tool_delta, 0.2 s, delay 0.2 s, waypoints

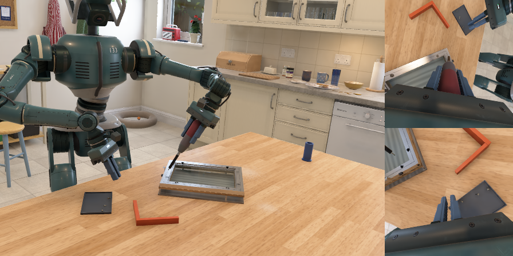R -226 530 1187, 45 89 -3, -26 9 -96, 9. L 16 404 1278, -47 88 -11, -71 -30 64, 35. Base. Camera 614, 2 28 96, 100 -7 0

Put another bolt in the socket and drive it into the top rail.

R500511502491496533501 L424469451517483488466 B500500500
